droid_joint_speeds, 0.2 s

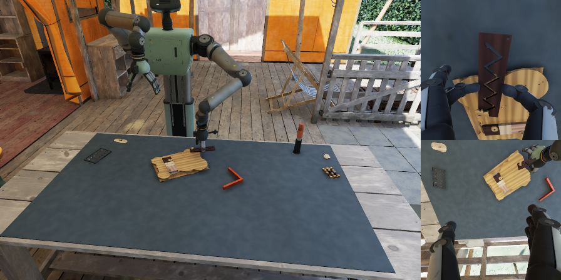R joints 125 3 -112 72 -84 39 64, 573 -14 514, 0 0 -100, 0 100 0, 126, tips 0 -75 145, 23 74 147, 0 74 147, -23 74 147. L joints 59 50 -95 103 -65 -24 -26, 406 252 67, -2 -2 -100, 96 27 -3, 35, tips 0 27 129, 23 -77 145, 0 -26 131, -23 -78 145. Torso joints 870. Base. Camera 1807 455 987, -85 -9 -52, -11 99 0

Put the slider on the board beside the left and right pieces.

[0.00, 0.00, 0.00, 0.00, 0.00, 0.00, 0.00, 0.00, 0.000, 0.000, 0.000, 0.000, 0.000, 0.000, 0.000, 0.000, 0.000, 0.000, 0.000, 0.000, 0.17, -0.23, -0.13, -0.08, -0.04, 0.03, -0.55, 0.84, 0.000, 0.000, 0.000, 0.000, 0.000, 0.000, 0.000, 0.000, 0.000, 0.000, 0.000, 0.000, 0.000, 0.000, 0.000, 0.00]
